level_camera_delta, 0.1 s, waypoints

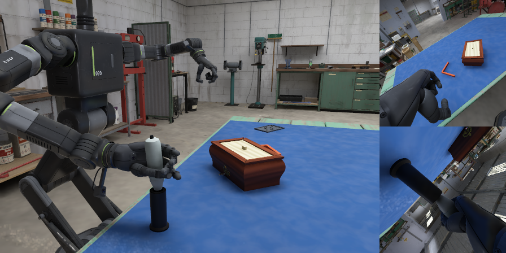R -60 248 572, 56 0 -83, 83 7 56, 0, tips 18 63 115, 21 80 127, 4 46 122, -12 66 121, -27 86 110. L 74 124 1361, -13 97 -21, -85 0 52, 16, tips 17 -25 107, 17 -69 107, 6 -43 74, -10 -40 66, -22 -39 59. Base. Camera 401, 0 24 97, 100 1 0

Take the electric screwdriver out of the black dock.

R501468502500500500500t500513496i500494498m501492498r500497500l500500500 L500500501500500500501i500500500m500500500r500499499l500500499 B501500500
